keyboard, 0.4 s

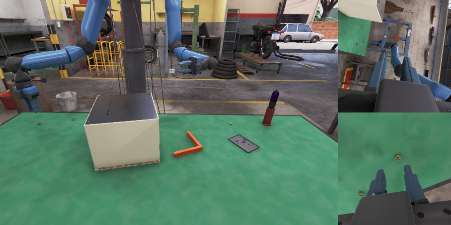R -688 399 791, 0 100 0, -95 0 32, 34. L 64 215 945, -84 1 -54, -1 -100 0, 28. Base. Camera 492, 0 46 89, 100 -1 0

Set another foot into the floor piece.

B 0 -2 0.0
